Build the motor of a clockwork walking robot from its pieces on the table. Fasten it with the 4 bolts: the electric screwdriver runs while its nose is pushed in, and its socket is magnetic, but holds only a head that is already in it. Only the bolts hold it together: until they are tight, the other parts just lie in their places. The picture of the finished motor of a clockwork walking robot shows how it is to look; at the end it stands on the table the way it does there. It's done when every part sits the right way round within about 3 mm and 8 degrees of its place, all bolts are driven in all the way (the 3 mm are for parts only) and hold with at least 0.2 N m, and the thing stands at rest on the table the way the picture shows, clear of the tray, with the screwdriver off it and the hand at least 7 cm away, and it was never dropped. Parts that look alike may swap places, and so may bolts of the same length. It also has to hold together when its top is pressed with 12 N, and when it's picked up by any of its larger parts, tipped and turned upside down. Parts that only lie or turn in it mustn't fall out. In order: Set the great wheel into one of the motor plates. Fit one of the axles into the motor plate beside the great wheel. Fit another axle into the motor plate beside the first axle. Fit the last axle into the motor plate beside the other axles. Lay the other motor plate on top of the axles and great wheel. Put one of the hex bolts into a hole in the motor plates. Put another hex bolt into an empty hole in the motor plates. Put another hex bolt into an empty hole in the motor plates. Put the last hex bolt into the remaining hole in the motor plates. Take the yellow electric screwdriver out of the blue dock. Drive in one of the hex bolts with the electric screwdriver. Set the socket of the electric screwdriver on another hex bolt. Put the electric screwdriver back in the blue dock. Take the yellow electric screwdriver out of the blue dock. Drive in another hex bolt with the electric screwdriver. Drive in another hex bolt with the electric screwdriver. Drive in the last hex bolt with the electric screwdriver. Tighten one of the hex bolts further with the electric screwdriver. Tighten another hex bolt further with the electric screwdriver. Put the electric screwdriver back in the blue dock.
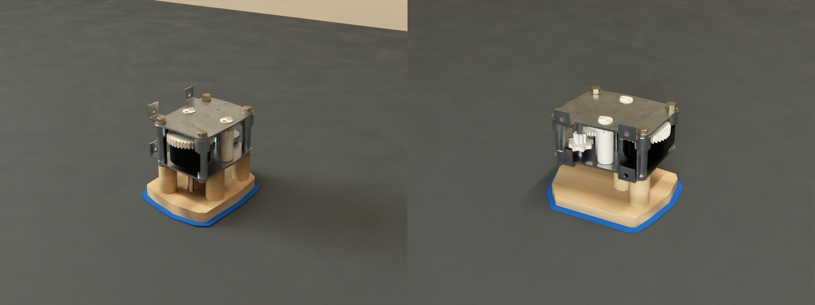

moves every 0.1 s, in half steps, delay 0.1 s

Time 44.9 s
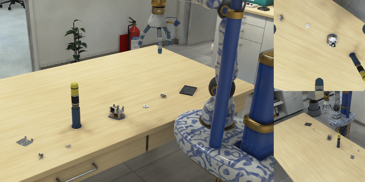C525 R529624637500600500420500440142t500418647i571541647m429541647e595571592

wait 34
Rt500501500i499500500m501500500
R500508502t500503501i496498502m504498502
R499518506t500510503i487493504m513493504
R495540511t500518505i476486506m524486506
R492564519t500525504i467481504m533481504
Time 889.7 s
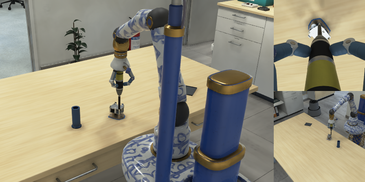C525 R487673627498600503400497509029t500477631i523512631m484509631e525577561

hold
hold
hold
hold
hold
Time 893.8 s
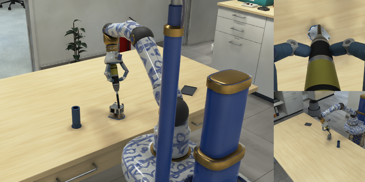C525 R481674641513592463402517506029t500477632i522512632m483509632e511603593

hold
hold
hold
hold
R500498500
hold
hold
hold
Rm520491484
hold
hold
hold
hold
Rt500515490
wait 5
Ri480487486
hold
hold
hold
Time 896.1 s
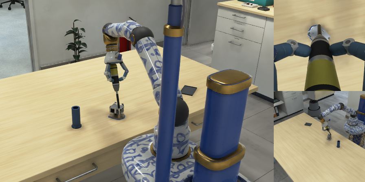C525 R481674641513592463402517506029t500478632i523512632m483509632e511603593

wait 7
R500494500
R500486500
R500480500500506498500
R502482500504520493500
R502488500509534488500
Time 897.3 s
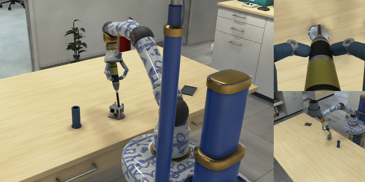C525 R481672641513592462402517508029t500478632i523512632m483509632e511603593

R502492500512544484500i481487485
R504492501514552483500
R504494501514556483500m520491484
R504492501516558483500
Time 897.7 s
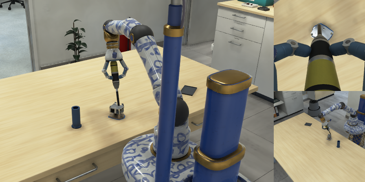C525 R482670641512593466412526539029t500478632i523512632m483509632e510601590

R504492501516558483500
R504492499514558485500
R504492499513558487500
R502494498513558487500
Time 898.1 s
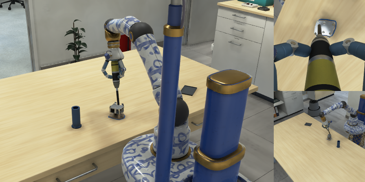C525 R482669641510595472441529575029t500478632i523512632m484509632e510597586

R502494498513558487500
R502494498513558487500
R505494497513558488500
R503494497512560490500
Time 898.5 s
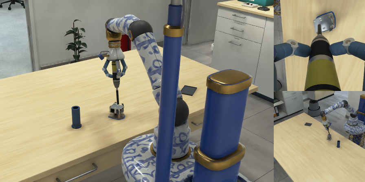C525 R483669641509597477482524595029t500478632i523512632m484509632e509594581

R503494497512560490500
R503494497512560490500
R503494497512560490500e489488475
R502494498512560492500i480488485
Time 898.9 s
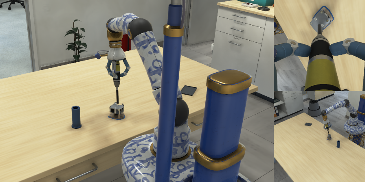C525 R483668641507598482527515595029t500478632i523512632m484509632e508591577

R501494496511560494500
R501494496511560494500
R499496496511560494500
R499496496511560496500
